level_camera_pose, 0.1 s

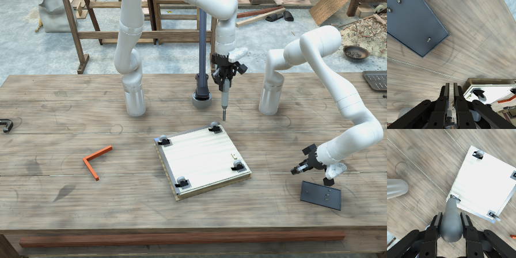R 125 753 1055, 6 100 -3, -71 2 -71, 34. L 384 935 769, -38 88 30, -81 -15 -57, 8. Camera 1812, 0 69 73, 100 0 0
R531688514506600497429502429034 L596734442462588530419485443008

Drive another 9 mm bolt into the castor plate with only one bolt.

R528692521504600497428501431025 L600736441472591529411487457009
